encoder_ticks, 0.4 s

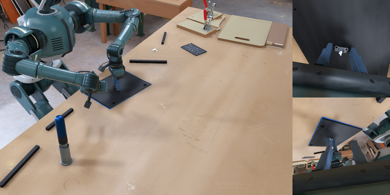R joints 112 46 -124 82 -25 81 79, 454 -188 136, -36 62 -69, -86 -50 0, 44. L joints 95 22 -103 103 -88 78 -47, 413 38 24, 1 0 -100, -79 61 0, 42. Torso joints 257. Base. Camera 1249 -1188 991, -39 72 -58, 87 48 2
3326,2574,641,2979,1761,2972,2946,44,3124,2294,880,3220,1043,2941,1511,42,257,0,0,2048

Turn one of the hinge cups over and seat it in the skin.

3326,2574,641,2979,1761,2972,2946,44,3124,2294,879,3219,1043,2940,1511,2,257,0,0,2048
